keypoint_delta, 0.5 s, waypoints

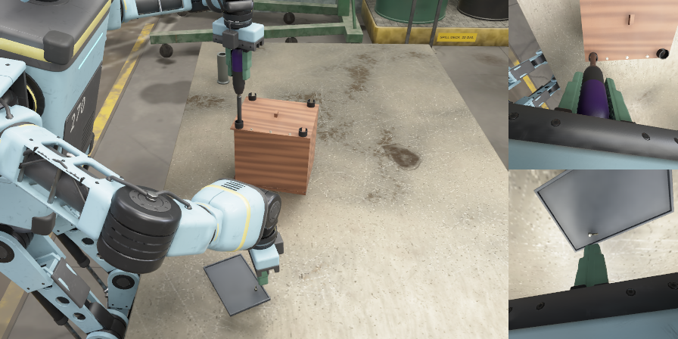R 19 842 728, 5 100 1, -26 0 97, 0. L -36 547 1112, 0 100 0, 87 0 -49, 30. Base. Camera 881, 0 60 80, 100 0 0

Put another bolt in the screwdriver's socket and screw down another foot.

R500500500502500496500500505 L500505500475501514527500485 B500500500
